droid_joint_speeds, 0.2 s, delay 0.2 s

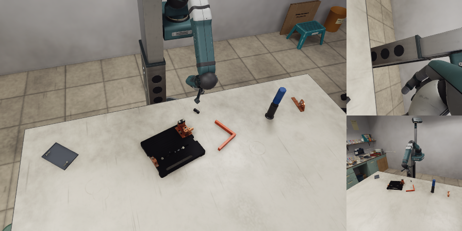R joints 92 56 83 87 137, 55 -419 186, 42 26 -87, -51 86 1, 29, tips 15 16 124, 15 78 126, 7 43 74. Torso joints 736. Base. Camera -282 -1262 1047, 16 63 -76, 97 -24 0

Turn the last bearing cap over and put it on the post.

[0.05, 0.00, 0.00, 0.00, -0.05, 0.70, 0.000, 0.000, 0.000, 0.000, 0.000, 0.000, 0.000, 0.000, 0.000, 0.000, 0.191, 0.000, 0.00]
